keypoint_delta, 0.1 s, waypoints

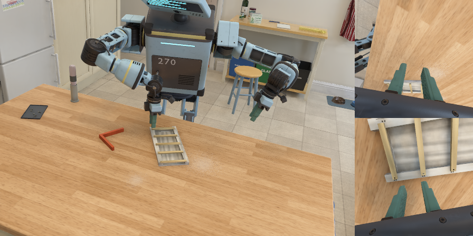R -52 826 1417, -1 100 0, 28 0 -96, 30. L 408 715 1353, -35 94 2, -9 -1 -100, 30. Base. Camera 1665, 4 48 87, 100 -8 0

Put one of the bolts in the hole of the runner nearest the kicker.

R498500500503500500503500500 L499499500501501501501501501 B489404551
